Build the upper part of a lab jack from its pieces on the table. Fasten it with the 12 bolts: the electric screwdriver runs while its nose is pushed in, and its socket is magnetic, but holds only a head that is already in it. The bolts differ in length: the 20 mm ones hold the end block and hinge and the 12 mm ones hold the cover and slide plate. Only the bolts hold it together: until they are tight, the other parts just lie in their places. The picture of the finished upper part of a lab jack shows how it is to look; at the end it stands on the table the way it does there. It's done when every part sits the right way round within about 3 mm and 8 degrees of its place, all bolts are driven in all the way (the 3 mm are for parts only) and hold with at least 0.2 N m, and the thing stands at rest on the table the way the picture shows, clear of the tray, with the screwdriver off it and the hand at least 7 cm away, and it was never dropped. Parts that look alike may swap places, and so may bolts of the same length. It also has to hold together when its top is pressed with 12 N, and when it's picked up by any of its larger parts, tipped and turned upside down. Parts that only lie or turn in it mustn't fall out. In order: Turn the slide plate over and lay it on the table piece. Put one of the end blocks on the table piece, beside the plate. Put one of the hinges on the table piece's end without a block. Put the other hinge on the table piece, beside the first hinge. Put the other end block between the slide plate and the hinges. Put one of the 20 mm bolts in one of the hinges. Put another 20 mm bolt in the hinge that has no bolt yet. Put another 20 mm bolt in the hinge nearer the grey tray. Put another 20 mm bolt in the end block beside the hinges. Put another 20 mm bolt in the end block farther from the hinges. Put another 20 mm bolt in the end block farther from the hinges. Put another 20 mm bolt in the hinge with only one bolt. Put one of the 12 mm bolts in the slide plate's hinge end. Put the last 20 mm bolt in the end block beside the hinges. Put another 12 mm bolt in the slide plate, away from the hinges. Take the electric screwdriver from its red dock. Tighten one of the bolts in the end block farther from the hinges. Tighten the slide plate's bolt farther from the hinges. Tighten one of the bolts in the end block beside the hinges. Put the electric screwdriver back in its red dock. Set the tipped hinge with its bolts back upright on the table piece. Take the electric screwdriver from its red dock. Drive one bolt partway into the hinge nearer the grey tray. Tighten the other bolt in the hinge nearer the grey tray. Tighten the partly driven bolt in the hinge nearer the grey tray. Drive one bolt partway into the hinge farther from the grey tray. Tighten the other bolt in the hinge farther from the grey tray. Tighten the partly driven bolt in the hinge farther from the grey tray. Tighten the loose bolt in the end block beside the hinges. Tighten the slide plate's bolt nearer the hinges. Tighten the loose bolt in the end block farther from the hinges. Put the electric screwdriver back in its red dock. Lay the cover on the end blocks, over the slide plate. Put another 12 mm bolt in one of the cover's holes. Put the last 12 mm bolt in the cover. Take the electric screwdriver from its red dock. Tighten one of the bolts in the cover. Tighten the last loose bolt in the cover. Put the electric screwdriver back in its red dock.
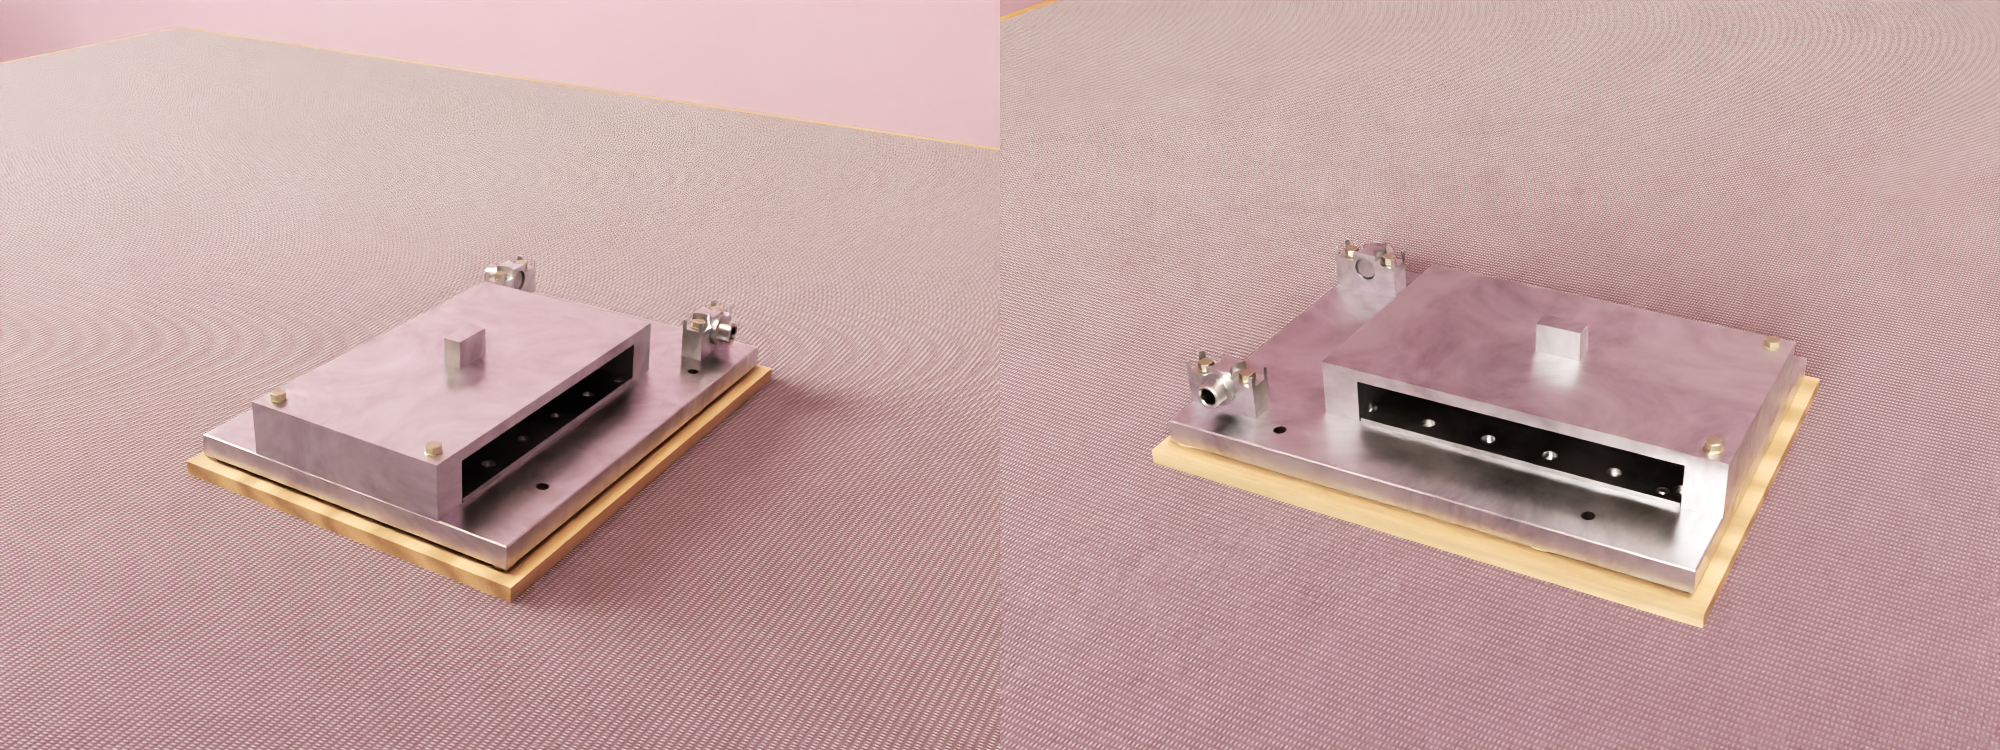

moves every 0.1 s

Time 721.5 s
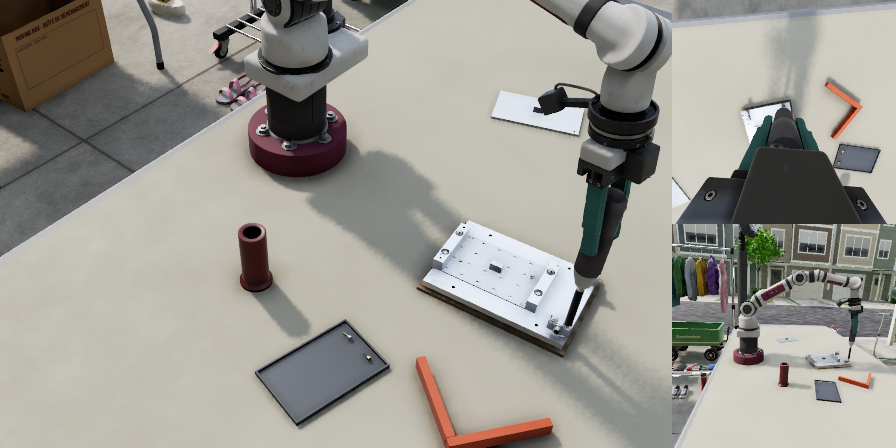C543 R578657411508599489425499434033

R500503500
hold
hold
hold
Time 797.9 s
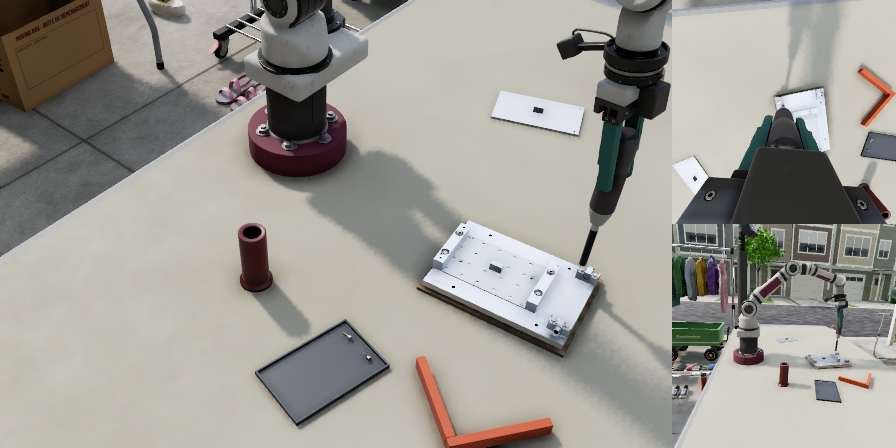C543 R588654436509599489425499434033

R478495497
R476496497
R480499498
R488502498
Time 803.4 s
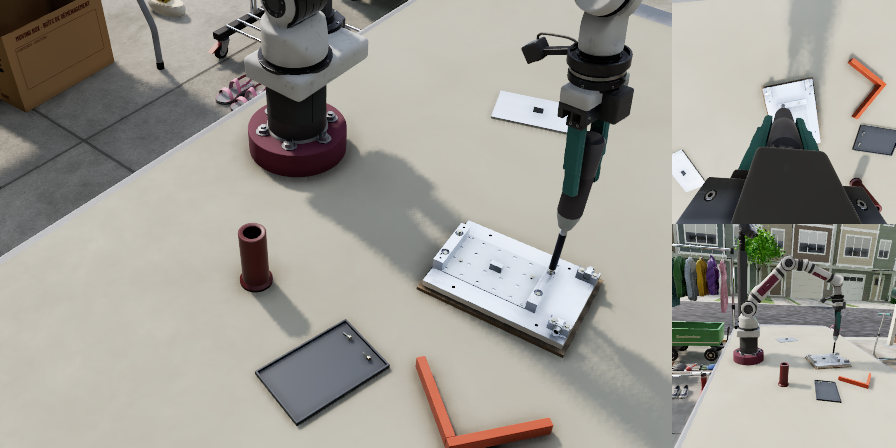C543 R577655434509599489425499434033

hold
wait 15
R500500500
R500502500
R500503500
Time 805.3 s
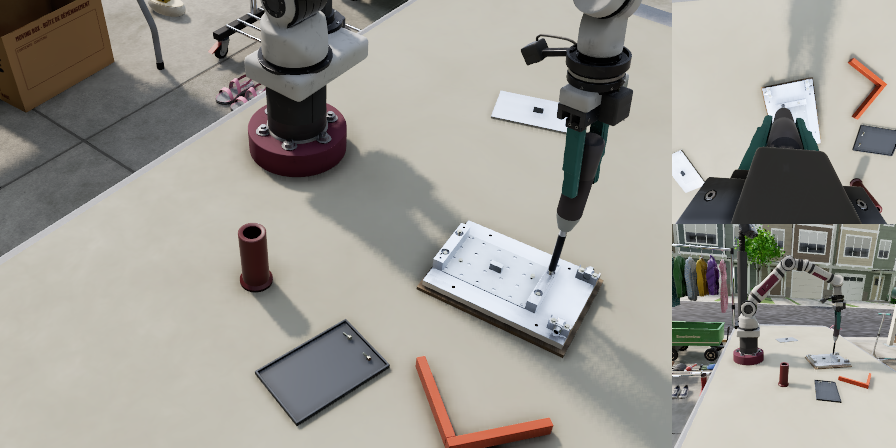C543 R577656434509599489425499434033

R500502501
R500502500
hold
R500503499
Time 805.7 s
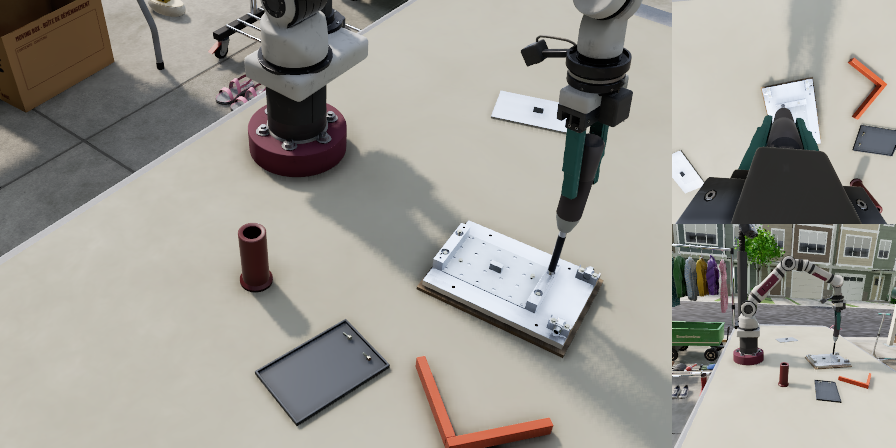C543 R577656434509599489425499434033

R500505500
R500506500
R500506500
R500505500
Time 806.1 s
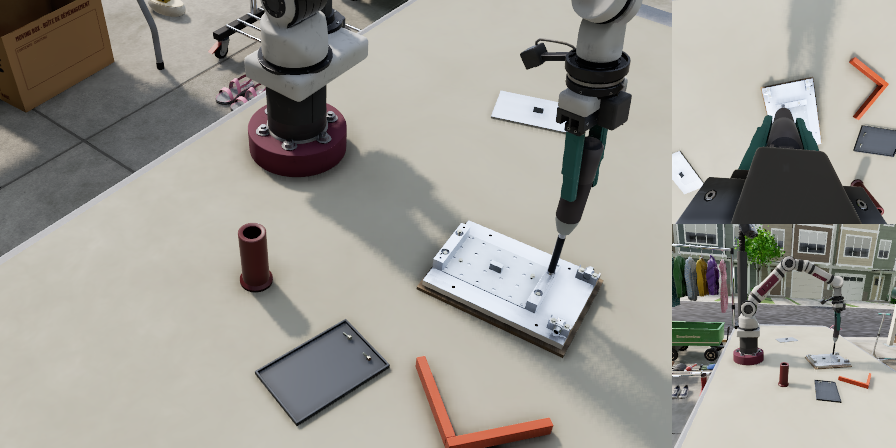C543 R577657434509599489425499434033

hold
R500504500
hold
R500504500
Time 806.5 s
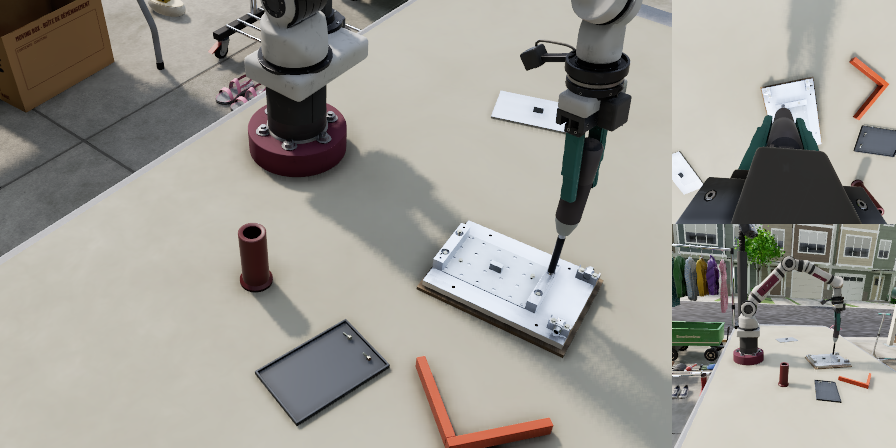C543 R577657434509599489425499434033

hold
R500504500
hold
R500504500
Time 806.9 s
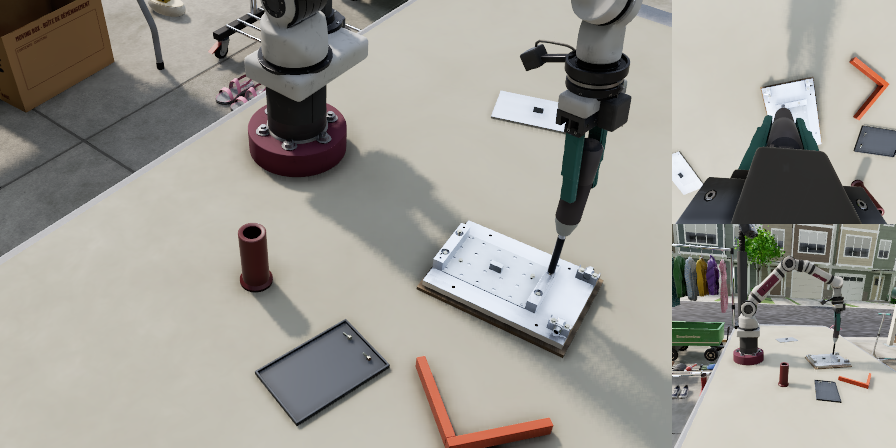C543 R577657434508599489425499434033

hold
hold
R500504500
hold
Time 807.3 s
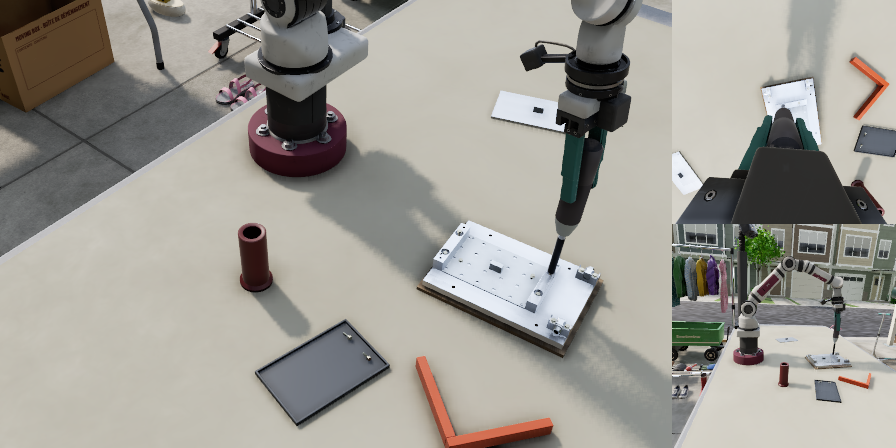C543 R577657434508599489425499434033

hold
hold
hold
hold
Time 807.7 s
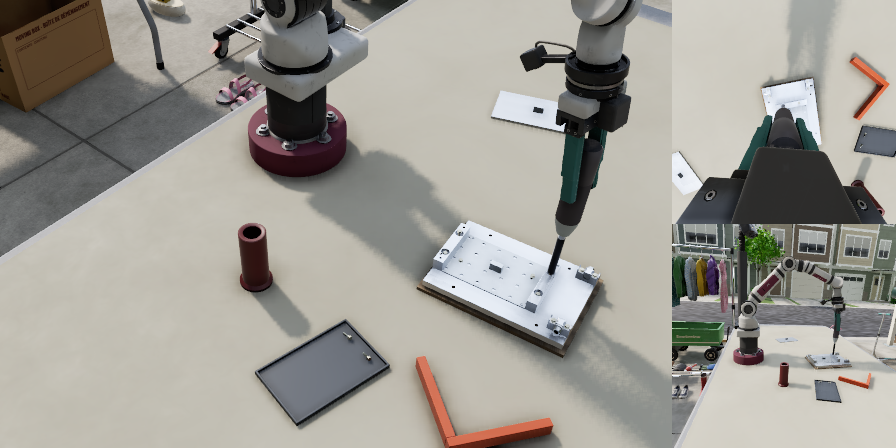C543 R577658434508599489425499434033

R500504500
hold
R500505500
hold
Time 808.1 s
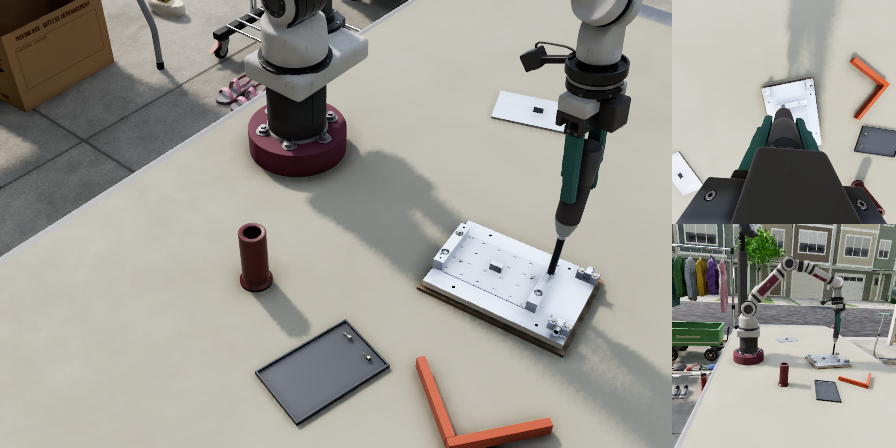C543 R577658434508599489425499434033

R500504499
hold
hold
hold
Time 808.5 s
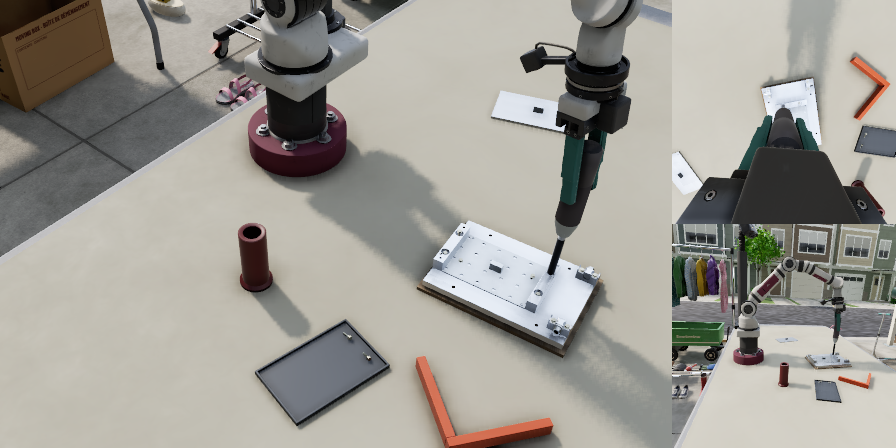C543 R577658434508599489425499434033

hold
hold
hold
R500504500
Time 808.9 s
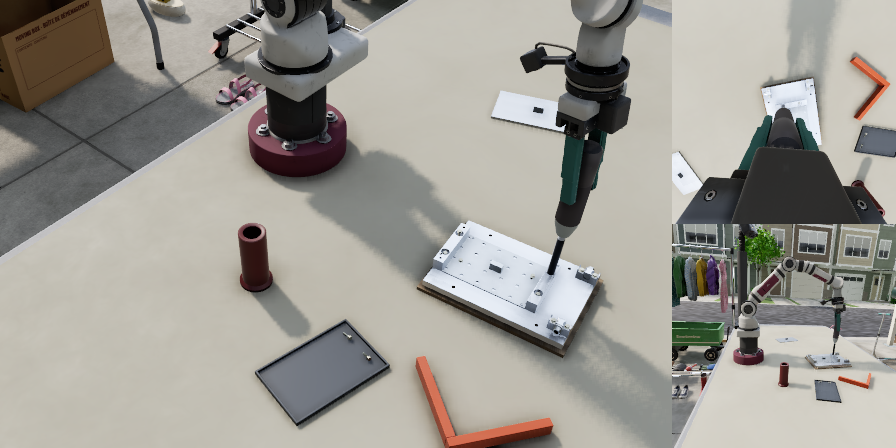C543 R577658434508599489425499434033

hold
R500504500
R500504500
hold
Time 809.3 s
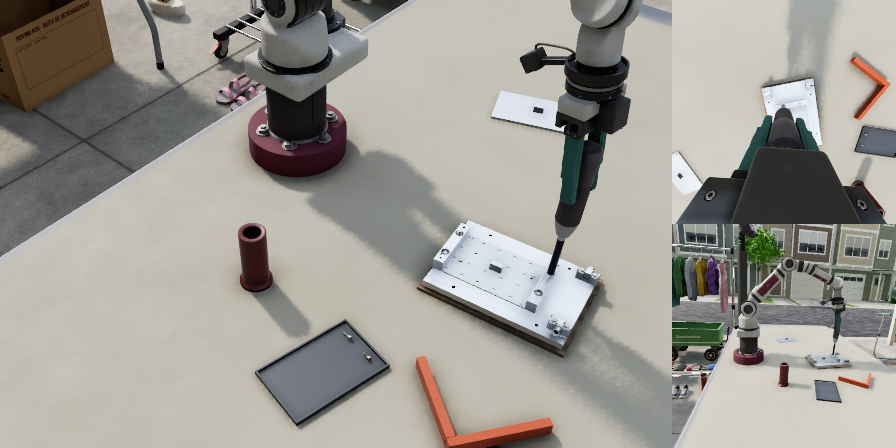C543 R577658434508599489425499434033

R500504500
hold
R500504500
hold
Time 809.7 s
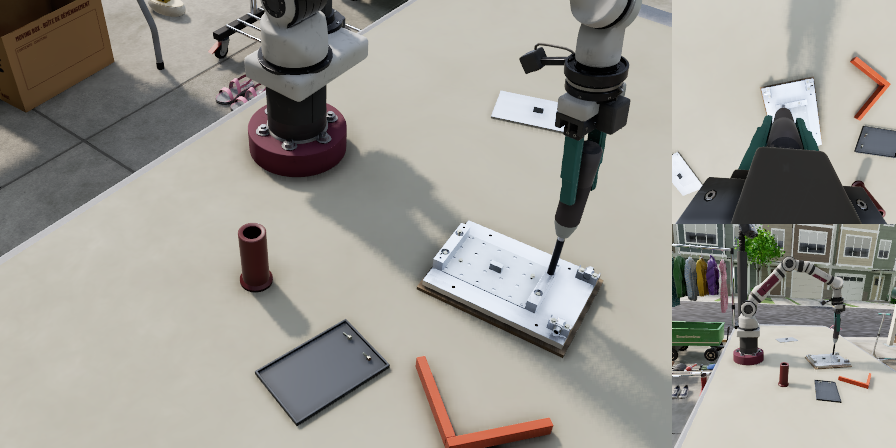C543 R577658434508599489425499434033

R500504500
R501504500
hold
hold
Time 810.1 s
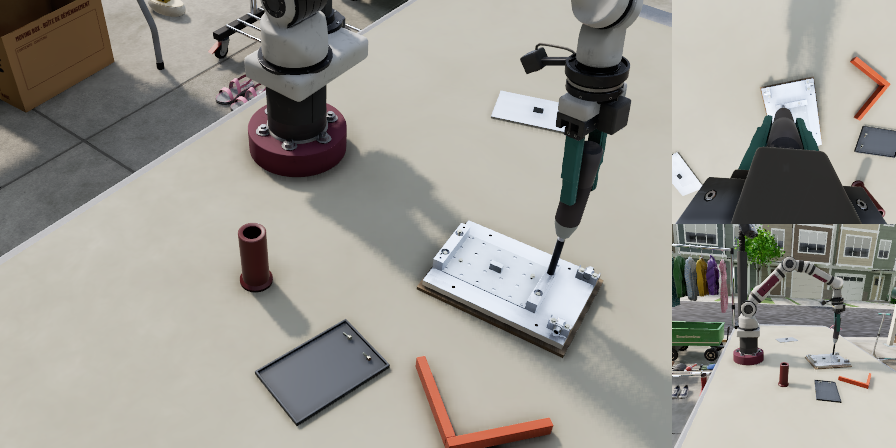C543 R577658434508599489425499434033

R500504500
hold
R500504500
hold
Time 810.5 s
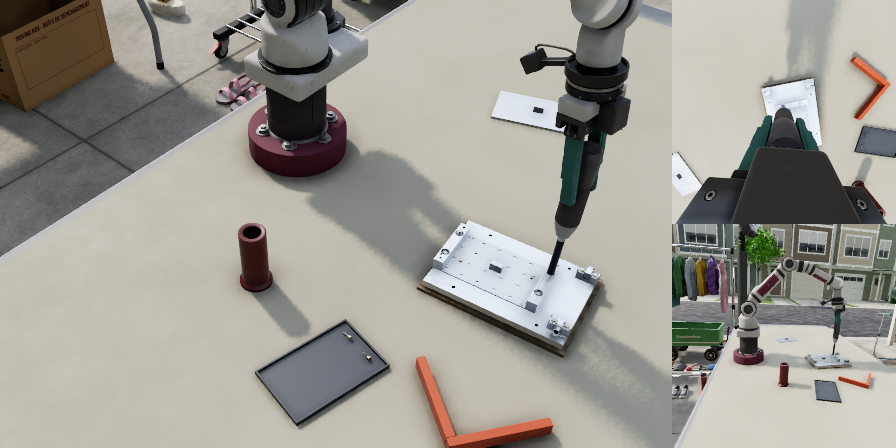C543 R577659434508599489425499434033

hold
hold
hold
hold
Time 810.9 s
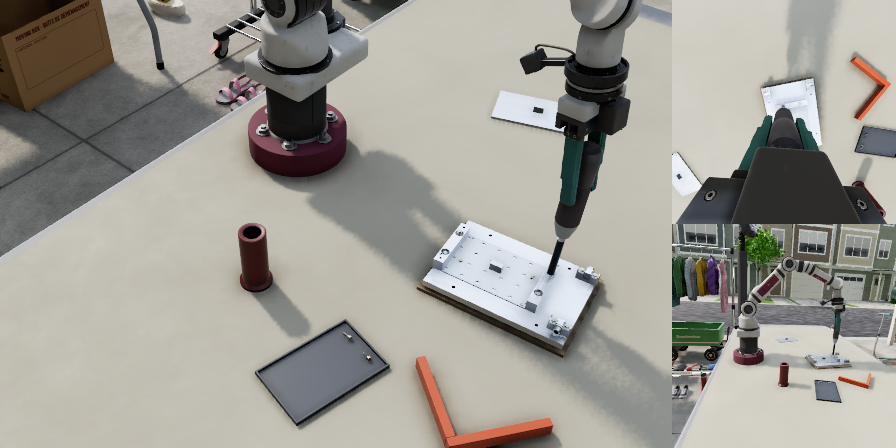C543 R577659434508599489425499434033

hold
hold
hold
hold
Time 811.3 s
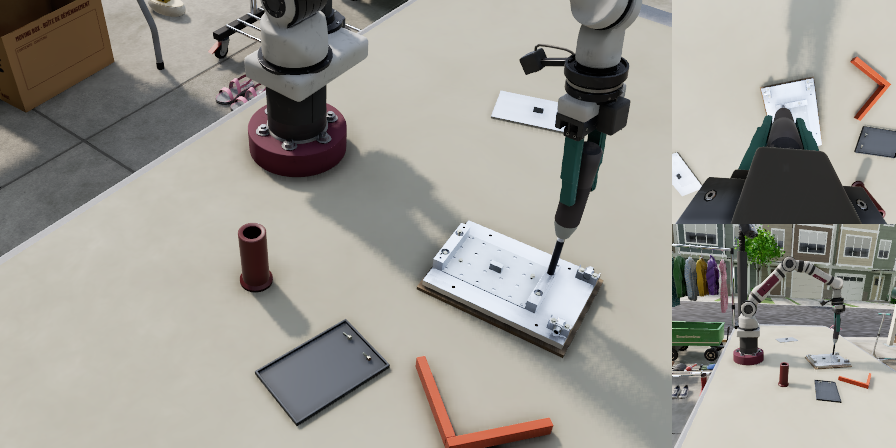C543 R577659434508599489425499434033

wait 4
R500502500
R501499499
R501495499
R500493500
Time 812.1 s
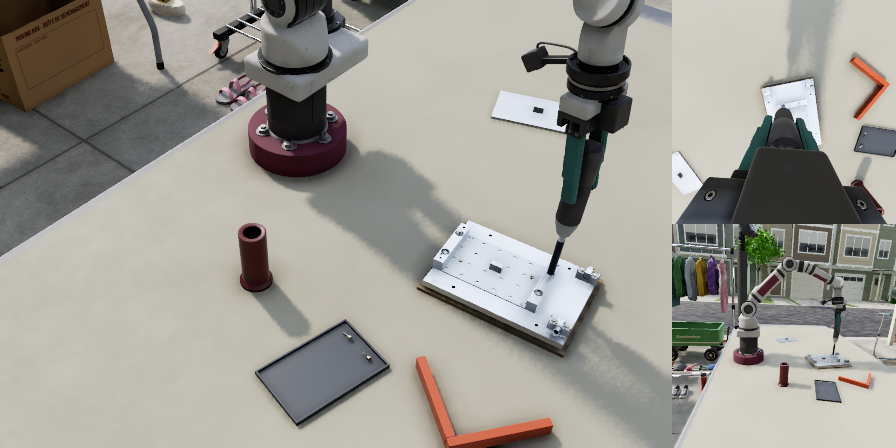C543 R577658434508599489425499434033

R499490500
R498488500
R493491500
R486498501
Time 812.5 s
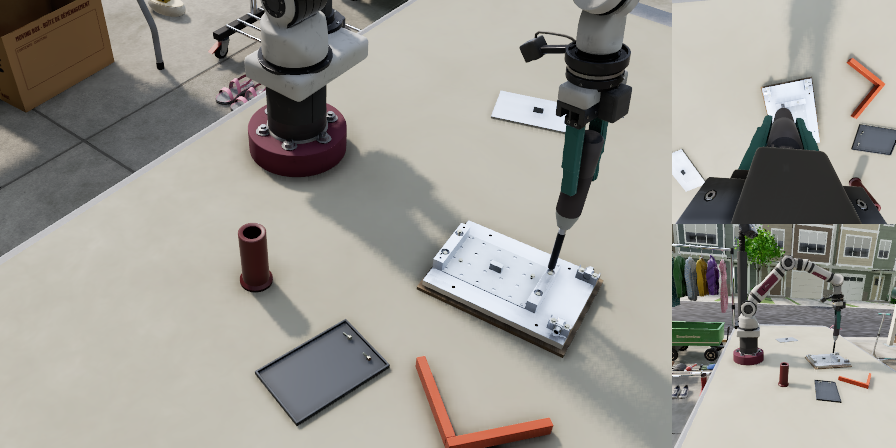C543 R576654434509599489425499434033

R484505502
R489507501
R494506501
R498503501
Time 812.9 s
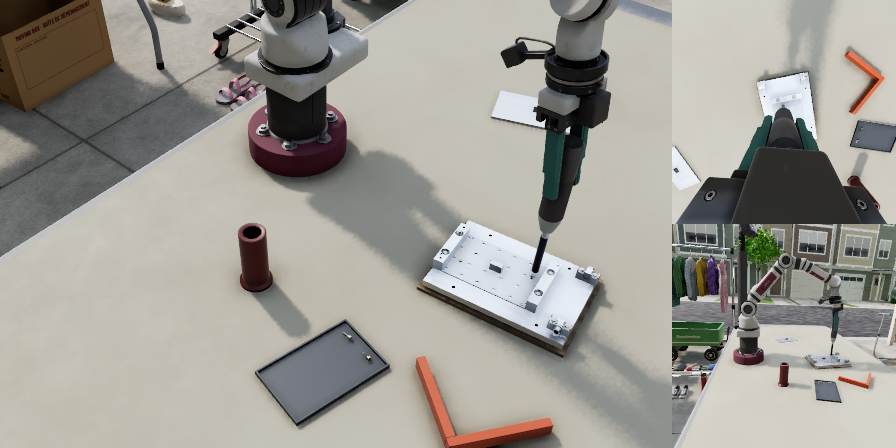C543 R571657435509599489425499434033

R500500500
hold
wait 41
R500500500
R500502500
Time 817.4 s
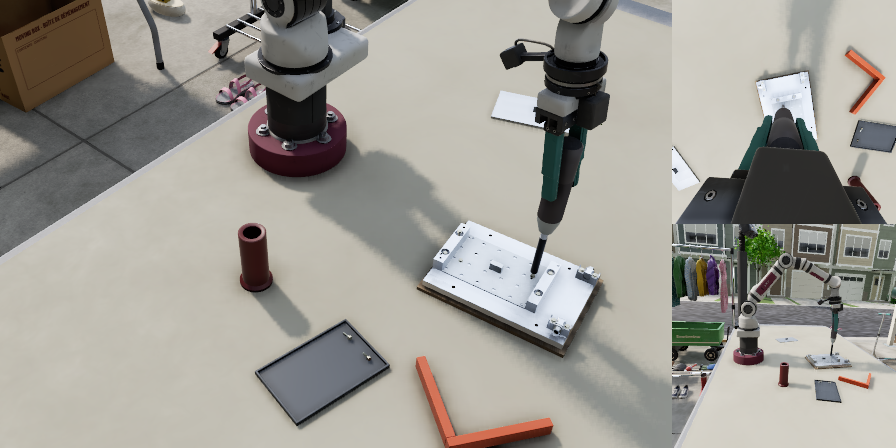C543 R571657435509599489425499434033

R500503501
R500503501
R500502500
hold
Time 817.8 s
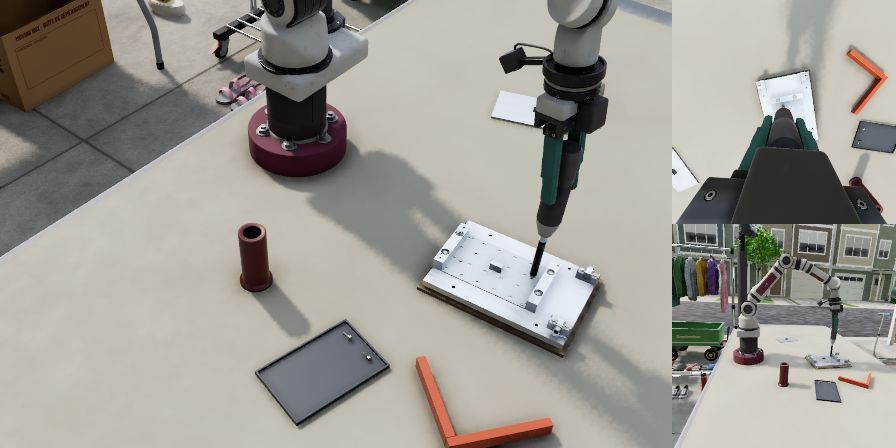C543 R571659435509599489425499434033

R500499500
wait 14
R500500500
R500501500
R501502500
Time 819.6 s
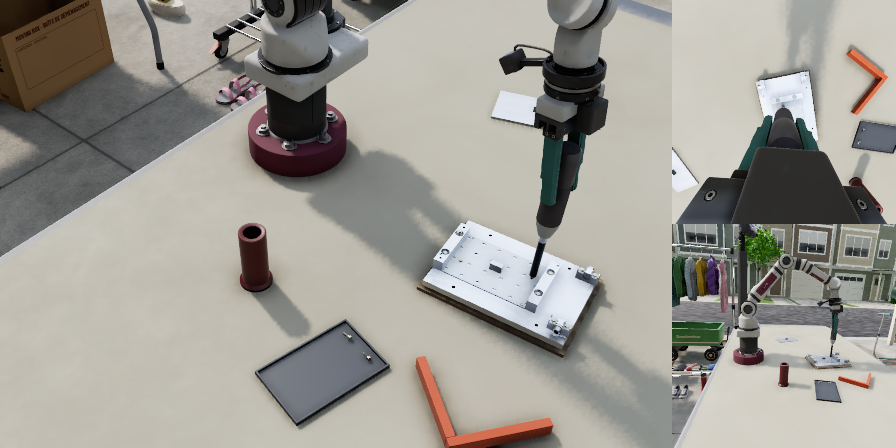C543 R571659435509599489425499434033

R501502500
R500503500
R499503500
R499504500
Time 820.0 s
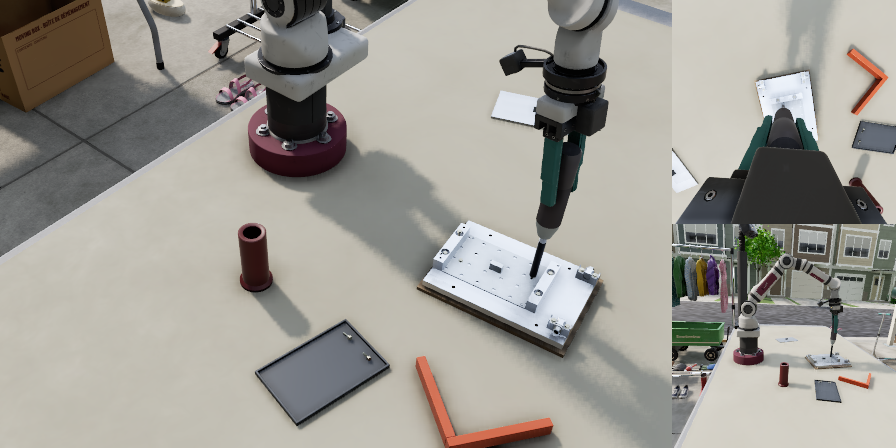C543 R571659435508599489425499434033

R500505501
R500506501
hold
R500505500
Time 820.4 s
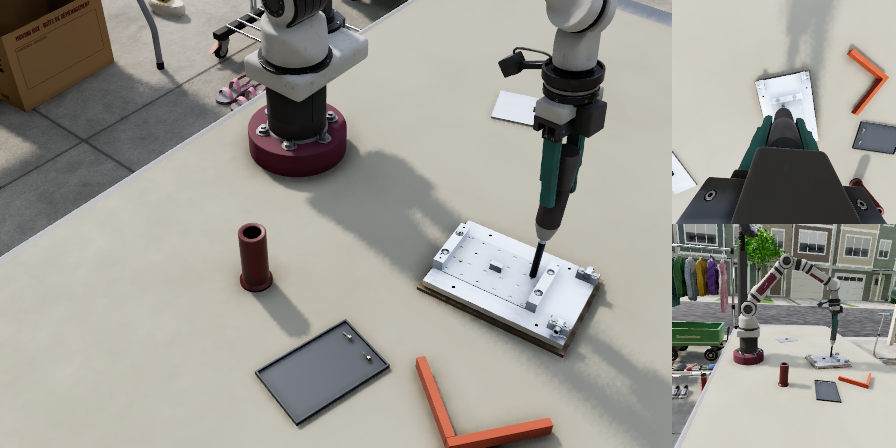C543 R571660435508599489425499434033

R500505500
hold
R501504500
hold
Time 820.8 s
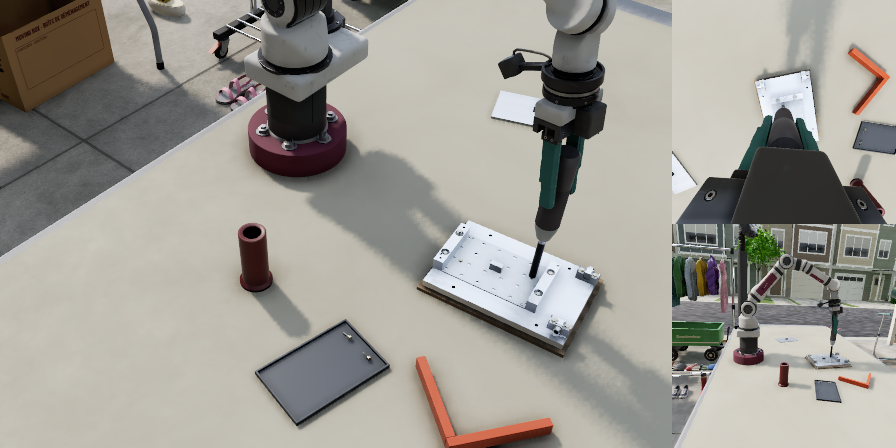C543 R571661435508599489425499434033

R500504500
hold
hold
hold
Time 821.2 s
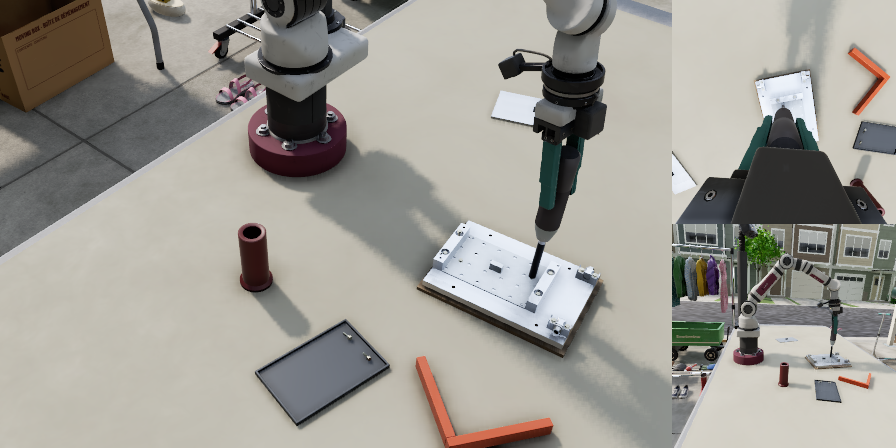C543 R571661435508599489425499434033

hold
hold
hold
R500504500
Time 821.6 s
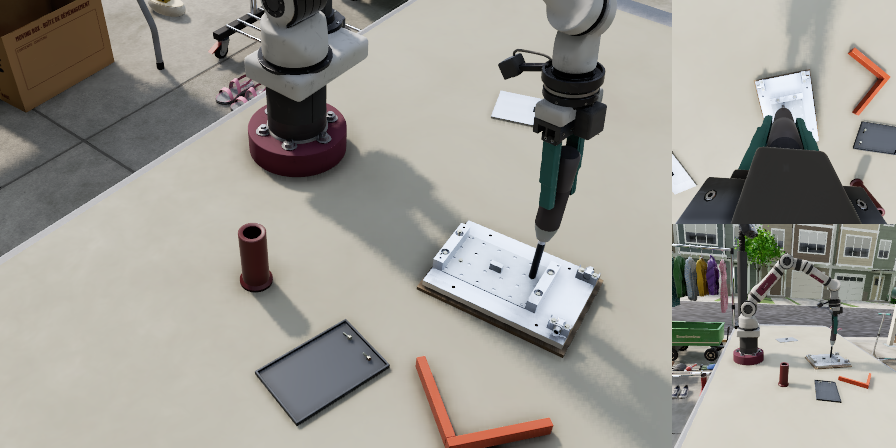C543 R571661435508599489425499434033

hold
hold
hold
hold
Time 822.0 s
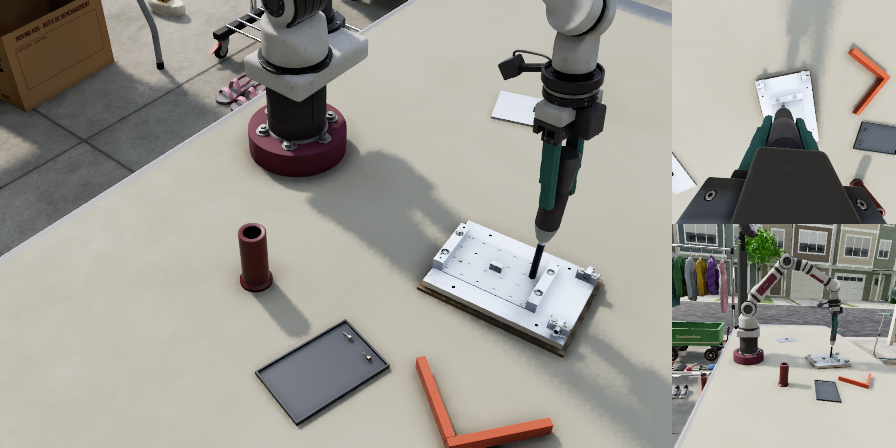C543 R571661435508599489425499434033

hold
R500504500
hold
hold
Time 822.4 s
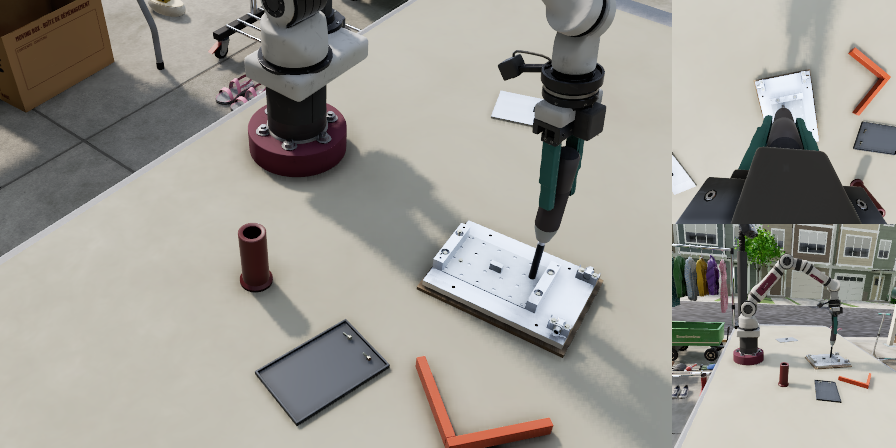C543 R571661435508599489425499434033

R500504500
hold
hold
R500504500
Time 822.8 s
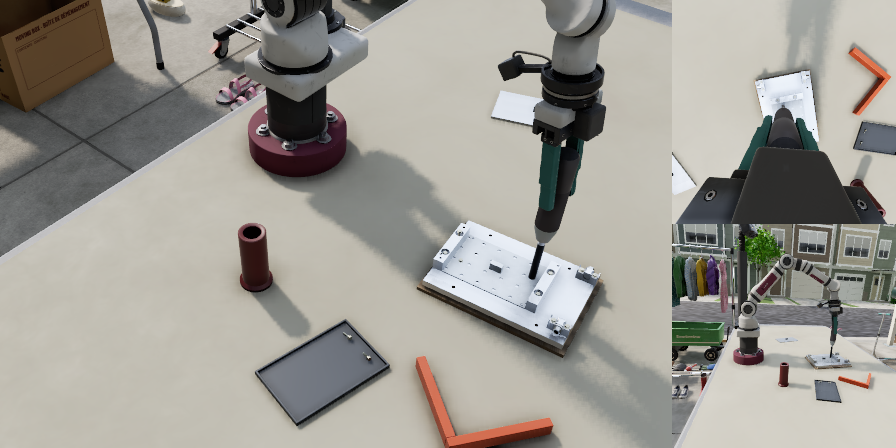C543 R571661435508599489425499434033

hold
hold
hold
R500504500
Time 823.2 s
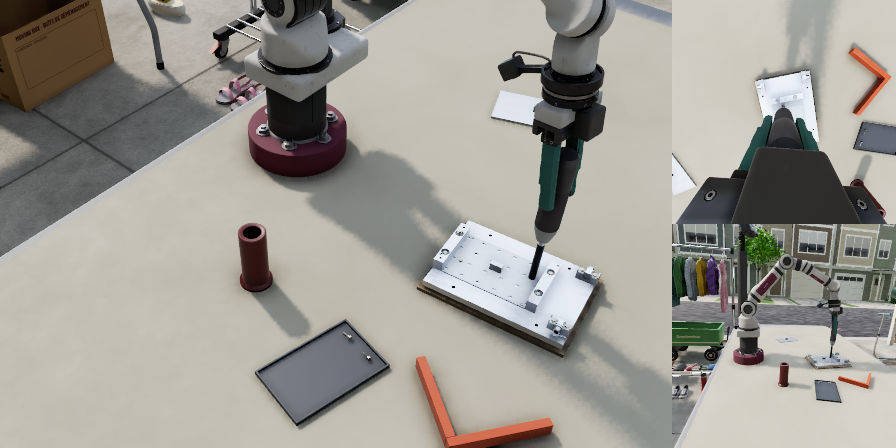C543 R571662435508599489425499434033

hold
hold
hold
hold
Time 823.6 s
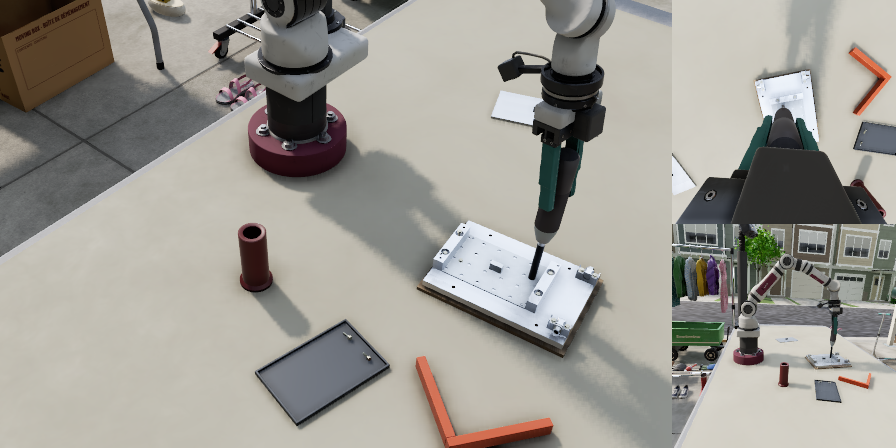C543 R571662435508599489425499434033

hold
hold
hold
hold
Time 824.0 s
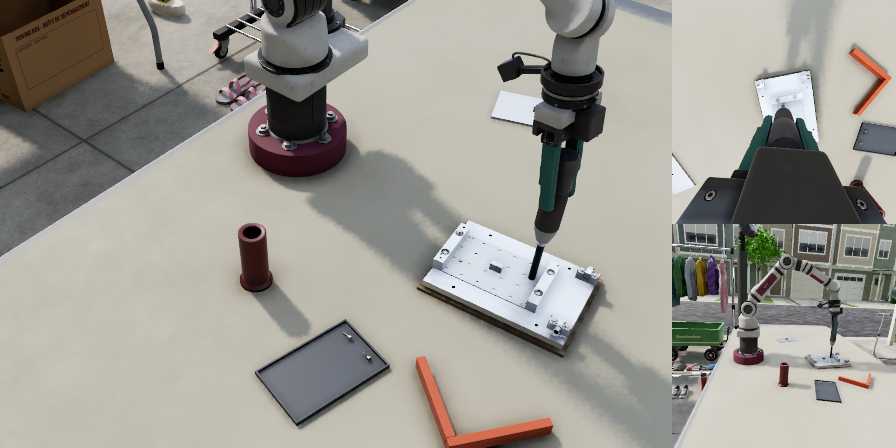C543 R571662435509599489426499433033

hold
hold
hold
hold
hold
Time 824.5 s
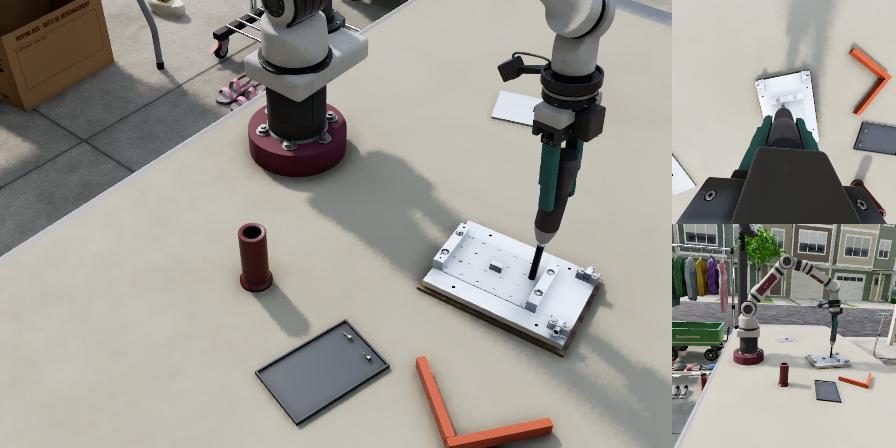C543 R571662435508599489425499434033

hold
hold
hold
R500500500
R500497500
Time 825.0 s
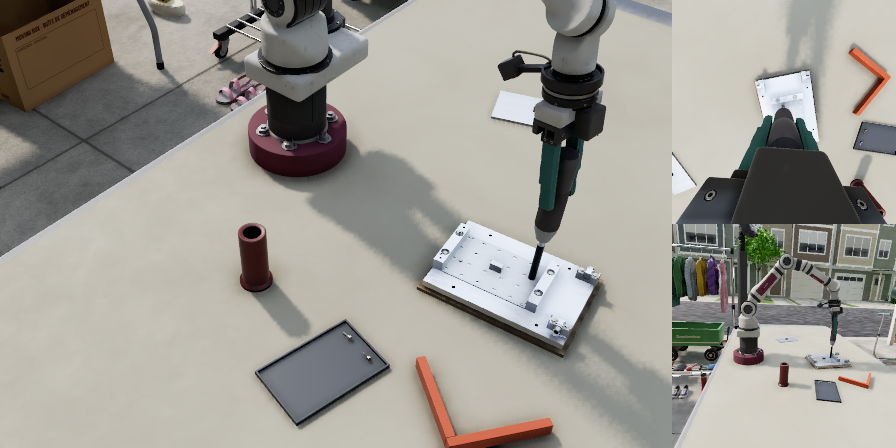C543 R571661435508599489425499434033

R500494500
R500492500
R500487501
R497485502
